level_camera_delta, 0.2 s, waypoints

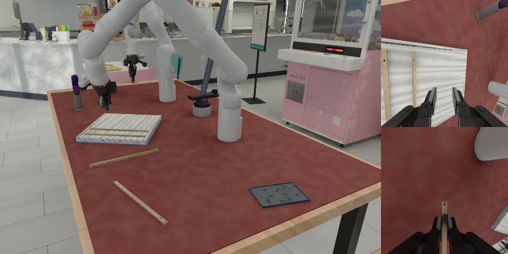R -367 377 1801, 1 93 -36, 42 -33 -84, 8. L -356 354 1187, -2 84 54, 5 -54 84, 30. Camera 489, 0 36 93, 100 0 0

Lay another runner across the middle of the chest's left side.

R492494467488477510492 L491486510522498500500
